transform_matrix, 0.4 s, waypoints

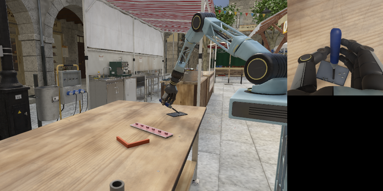R 761 -476 845, 39 -8 -92, -21 -98 0, 25, tips 0 -26 175, 30 23 178, 0 23 178, -30 23 178. Base. Camera 82 1012 1177, 51 -84 -16, -86 -52 0
matrix: 0.899 -0.205 0.387 0.761 -0.189 -0.979 -0.081 -0.476 0.396 -0.001 -0.918 0.845; gripper: 0.025; thumb: 0.000 -0.026 0.175; index: 0.030 0.023 0.178; middle: 0.000 0.023 0.178; ring: -0.030 0.023 0.178
base: 0.000 0.000 0.000

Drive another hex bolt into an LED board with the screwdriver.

matrix: 0.900 0.225 0.374 0.757 0.207 -0.974 0.089 -0.406 0.385 -0.003 -0.923 0.849; gripper: 0.010; thumb: 0.000 -0.002 0.166; index: 0.030 0.010 0.173; middle: 0.000 0.010 0.173; ring: -0.030 0.010 0.173
